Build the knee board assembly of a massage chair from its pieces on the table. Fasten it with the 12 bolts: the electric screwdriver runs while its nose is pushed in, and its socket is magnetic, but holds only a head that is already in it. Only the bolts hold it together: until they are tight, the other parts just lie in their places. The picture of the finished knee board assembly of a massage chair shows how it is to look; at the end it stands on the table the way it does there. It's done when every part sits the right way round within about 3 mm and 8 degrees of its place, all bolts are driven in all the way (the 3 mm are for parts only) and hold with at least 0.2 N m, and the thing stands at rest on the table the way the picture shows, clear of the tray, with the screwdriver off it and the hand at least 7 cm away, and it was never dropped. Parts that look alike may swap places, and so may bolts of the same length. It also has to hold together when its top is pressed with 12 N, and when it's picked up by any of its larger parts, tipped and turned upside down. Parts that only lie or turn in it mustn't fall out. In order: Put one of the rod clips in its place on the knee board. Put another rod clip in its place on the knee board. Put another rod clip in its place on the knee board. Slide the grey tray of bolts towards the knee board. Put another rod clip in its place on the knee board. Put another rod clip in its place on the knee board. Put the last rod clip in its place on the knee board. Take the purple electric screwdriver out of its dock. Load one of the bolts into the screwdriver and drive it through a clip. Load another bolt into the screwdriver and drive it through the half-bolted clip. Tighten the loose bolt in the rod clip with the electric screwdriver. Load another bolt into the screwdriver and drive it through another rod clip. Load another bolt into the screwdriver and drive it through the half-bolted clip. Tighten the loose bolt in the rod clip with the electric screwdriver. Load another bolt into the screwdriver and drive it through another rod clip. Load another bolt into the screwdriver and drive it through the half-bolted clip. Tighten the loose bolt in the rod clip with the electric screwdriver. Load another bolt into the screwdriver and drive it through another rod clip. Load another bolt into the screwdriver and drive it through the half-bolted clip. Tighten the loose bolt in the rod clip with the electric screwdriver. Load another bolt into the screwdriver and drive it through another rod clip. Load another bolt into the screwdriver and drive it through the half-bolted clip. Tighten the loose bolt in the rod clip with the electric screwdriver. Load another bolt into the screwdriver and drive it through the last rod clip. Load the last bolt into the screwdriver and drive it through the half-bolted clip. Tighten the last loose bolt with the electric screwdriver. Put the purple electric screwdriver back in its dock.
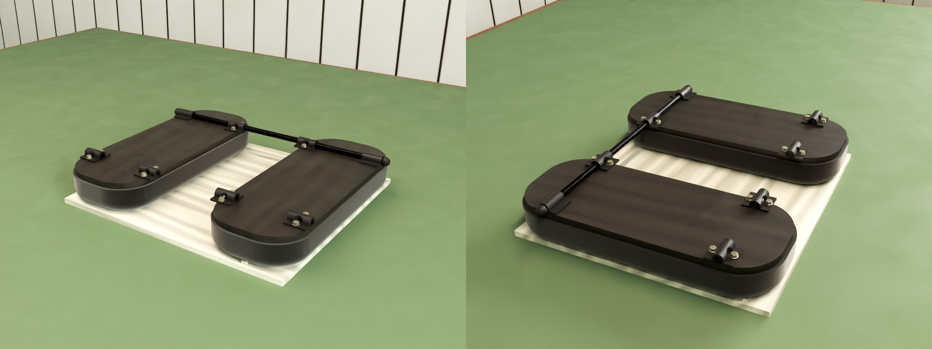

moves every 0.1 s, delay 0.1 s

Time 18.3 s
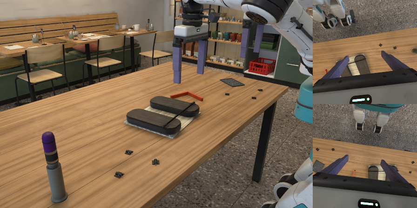C524 R599563526500600501434500425128e649526573 L528569463501600500434500425128e557504394

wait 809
R500497500 L500497500
R500489500e500489500 L500489500e500489500
R500481500e500480500 L500481500e500480500
R500479500e500477501 L500478500e499477500
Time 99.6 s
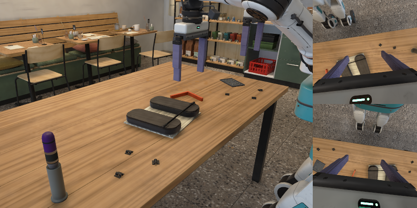C524 R599558526500600501434500425128e649521573 L527564463501600500434500425128e557499394

R500482500 L500482500e499481500
R500488500 L500489500
hold
hold
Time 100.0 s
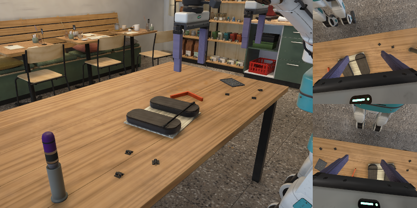C524 R599553526500600501434500425128e649516573 L528559463501600500434500425128e557494394

hold
hold
R500500500
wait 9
B500500501
R499500499 L500500497 B500500508
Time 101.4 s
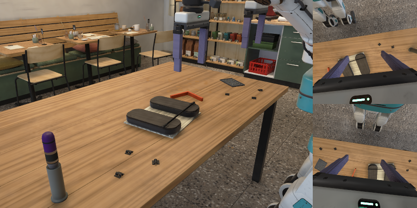C524 R599553526500600501434500425128e649516573 L528559463501600500434500425128e557494394

R496500496500498500500 L500500491500498500500 B500500519
R492500491500496500500 L500500483500496500500 B501500531
R490500487500495500500 L500500478500496500500 B501500541
R490500487500496500500 L501500476500495500500 B501500551
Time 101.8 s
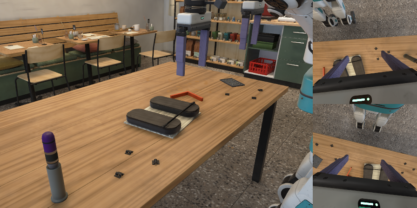C524 R592553519500600500443500418128e641516571 L528559449500600500442500418128e561496385

R491500488500496500500 L503500478500495500500 B501500559
R493500488500496500500 L504500480500496500500 B502500566
R494500490500496500500 L505500483500497500500 B502500572
R496500491500497501500 L505500486499497500500 B502500576
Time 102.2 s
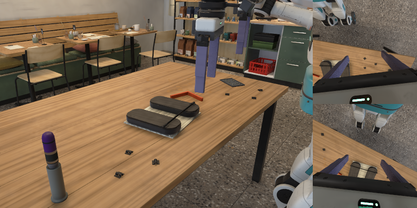C524 R578553496500600500468500405128e612515556 L536559411500600501468501405128e586503354

R498500493500498501500 L505500489499498499500 B502500577
R499500495500498500500 L503499494 B502500577
R499500499500499500500 L501500497500499500500 B501500575
R500500501 L499500501 B501500571
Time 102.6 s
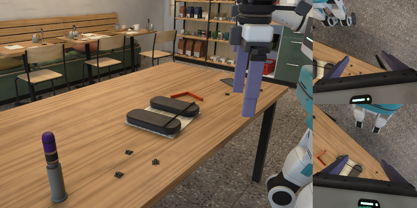C524 R572553475500600500491500400128e595515544 L551559383500600501490501401128e607505341

R501500504500501501500 L497500504499501500500 B502500566
R500500507500502500500 L494499508499502499500 B502500559
R499500509500503500500 L491500510500503499500 B501500550
R500500511500504500500 L489500512500504500500 B501501540
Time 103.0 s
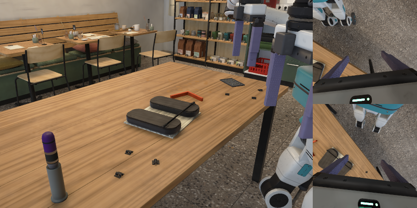C524 R570553458499600501509501400128e577515527 L566559363501600501508501400128e634502333

R501500513500504500500 L487500514500504500500 B501501529
R500500515500505500500 L484500516500504500500 B500500518
R499500517500505500500 L483500518500505500500 B501499506
R500500519500505500500 L482499520500505501500 B506500492
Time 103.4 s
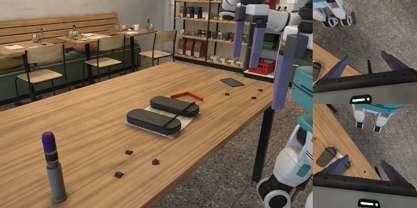C524 R570553459499600501508501400128e573515528 L565559364501600501508500400128e635496336

R500500520500506500500 L480500522500506501500 B516500477
R499501520500506499500 L478501523500506500500 B526499462
R499501520500506499500 L478501524500506500500 B535498450
R501500520500506499500 L481500524500506500500 B542498440
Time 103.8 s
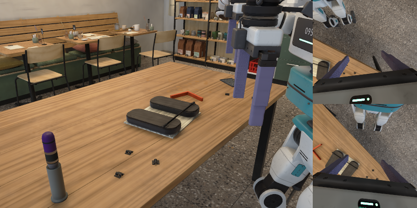C524 R561553477499600501489501401128e572516545 L538559385501600500488500401128e603491347

R503500516500505500500 L487499520500505500500 B548498433
R502500511500504500500 L490500516500504500500 B550497429
R502500508500503500500 L494501511500503501500 B550496429
R502500505 L498500506 B547497432
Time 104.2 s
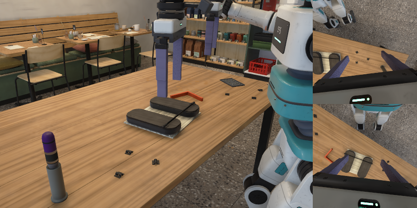C524 R547553505499600501462500407128e573517568 L500559422501600500462500408128e554489371

R501500500 L502499499 B543498439
R499500494500498499500 L503499491500498500500 B536498448
R496500491500496500500 L504500485500496500500 B528498460
R494499489500495500500 L506499480501495500500 B518499474
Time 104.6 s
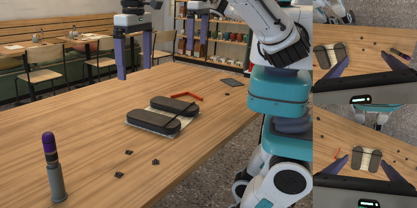C524 R538553523500600500450500414128e574517581 L480559447501600499449500414128e526490388

R492499485500495500500 L507498474501495500500 B507500489
R491499482501495500500 L507500470500495500500
R493499484501495501500 L506500475500495501500
R495500491500496501500 L504500486
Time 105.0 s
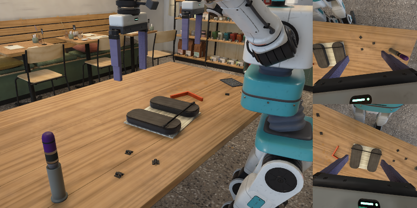C524 R534553518500600501455501411128e570516577 L481559440500600500455501411128e527493380

L501500495499499500500
L500500499499499499500
hold
R500499499 L501500499
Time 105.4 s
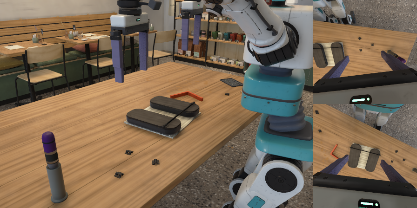C524 R533553517500600501456500410128e569516576 L481559438501600500456500410128e528493379

L500500499
hold
L500500500
hold
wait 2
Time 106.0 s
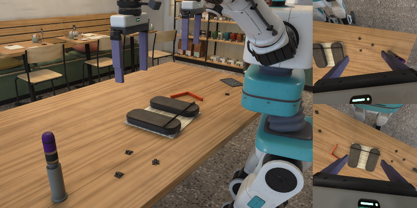C524 R533553517499600501456500410128e569516576 L481559438501600500456500410128e528493379

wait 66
R500501500499501500500
R502504500498503498500
R504509500495506496500e505504508
R507515500492510494500e510506515
R510519499489514492500e514510519
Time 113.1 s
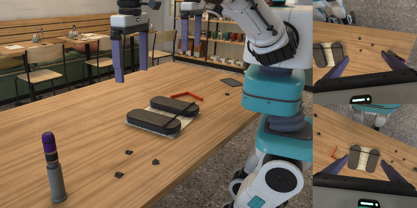C524 R534555517503600495450497413128e572518579 L481559438501600500456500410128e528493379

R512521498486518489500e517514523
R514522497483522486500e522516526
R516522495481527483500e527518528
R517521494480531480500e532520529
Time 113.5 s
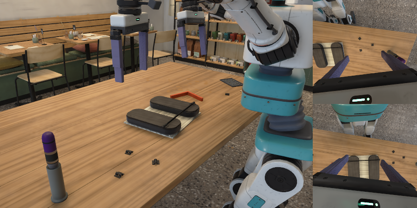C524 R540565516516594471426492433128e581525590 L481559438501600500456500410128e528493379

R514517494478535477500e537520529
R511514495477539473500e542521527 Le500501500
R506511497477543470500e547520525
R498508503477545467500e550520521
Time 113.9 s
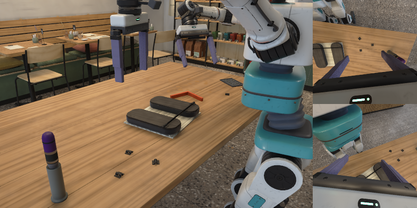C524 R546573514519571432402511484128e599534602 L481560438501600500456500410128e528494379

R492507511476546465500e553516518 Le500499501
R487512520476548463500e555513514
R483516530477548462500 Le501503500
R482520540477547462500
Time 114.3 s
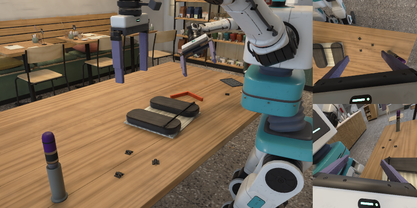C524 R543577518495541409424558531128e616538608 L481559438501600500456500410128e528494379

R487529547478546463500
R494536552479544465500
R500538554481541468500
R507540553483537470500
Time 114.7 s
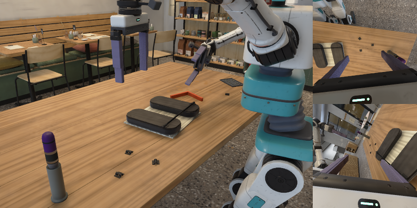C524 R538590541445527421504595530128e644541607 L481559438501600500456500410128e528493379

R513538548484532474500
R517535541487528479500
R518530533490523483500
R515522524493517487500
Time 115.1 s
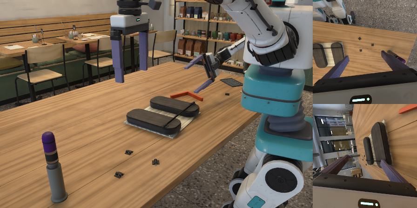C524 R544606560425536445546589496128e657539604 L481559438501600500456500410128e528493379

R510514515496510492500
R505506507498504496500
hold
hold
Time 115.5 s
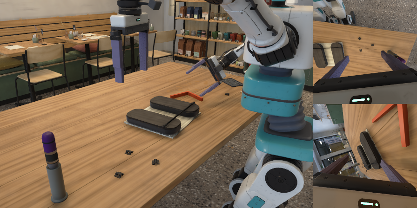C524 R548611566422541453554583484128e660538603 L481559438501600500456500410128e528493379

hold
hold
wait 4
R499500501500501500500
R495500506499504499500
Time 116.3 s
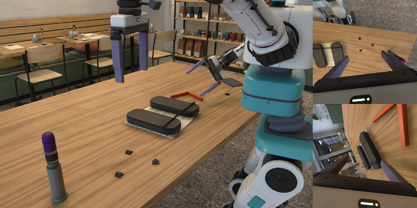C524 R547611566422541453554583485128e660538603 L481559438501600500456500410128e528493379

R490499515498509498500
R485498525497514497500
R483498534495519495500
R482499542493523493500
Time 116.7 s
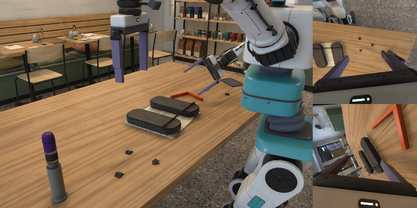C524 R542610574417543464553580473128e659538604 L481559438501600500456500410128e528493379

R484500548492527491500
R490502552490530489500
R497505553488532487500
R506508550485533485500
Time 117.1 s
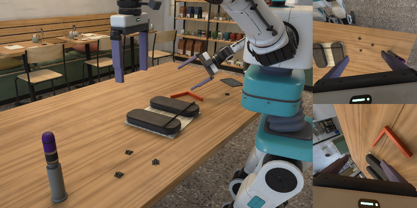C524 R536611595415552493546566441128e658538604 L481559438501600500456500410128e528493379

R515512542483534484500
R524514533483534482500
R532515523482531481500
R544516517483529479500
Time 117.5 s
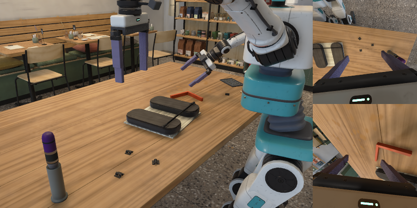C524 R544616611434573515521538410128e657537604 L481559438501600500456500410128e528493379

R559517517487526478500
R570516515489523477500
R573514508490520478500e518499492
R568511499489516480500e518504492
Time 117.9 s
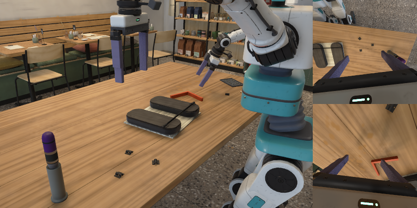C524 R570623618468593517493516402128e663535602 L481559438501600500456500410128e528494379

R558507492489513483500 Le500498500
R547504488490510485500e511505494
R536503487491508488500 Le499497499
R525501488493505492500e507510495
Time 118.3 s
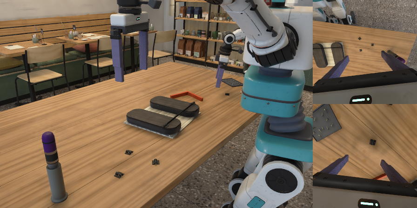C524 R593627614493600506478504403128e669536599 L481559438501600500456500410128e528494379

R515500493496503495500 Le499496499
R506501497e502507498
R501500500 Le499496499
Re501506499
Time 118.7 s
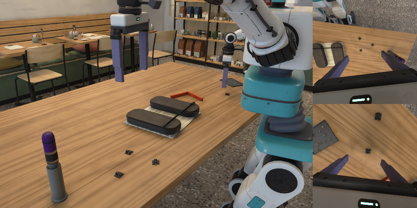C524 R599627612499600501474500404128e670537598 L481559438501600500456500410128e528494379

Le499496499
Re501505499
Le500496500
Re501505499
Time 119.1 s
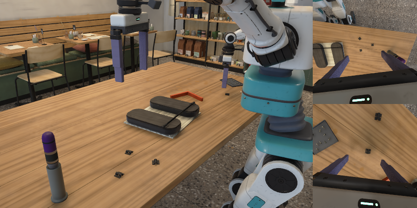C524 R598627612499600501474500404128e670537598 L481559438501600500456500410128e528494379

Le499496499
hold
hold
hold
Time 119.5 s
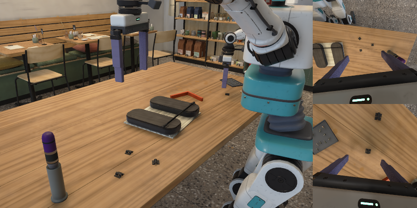C524 R598626612499600501474500403128e669536599 L481559438501600500456500410128e528493379

R500500500500500500460
R500504500500500500460
R500509499500500500460
R501513499
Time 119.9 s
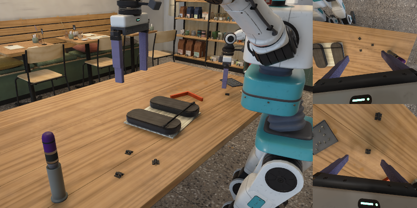C524 R598628612499600501474500404120e669536599 L481559438501600500456500410128e528493379

R501515500500500499460
R501514500500500500460
R500510500500500500460
R500505500500500500460
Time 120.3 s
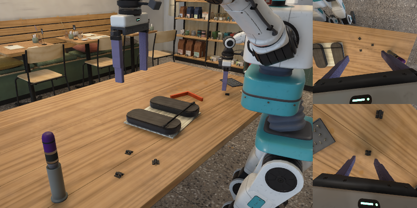C524 R599634612500600500474500404052e667536600 L481559438501600500456500410128e528493379

R500502500500500500477
hold
hold
hold
hold
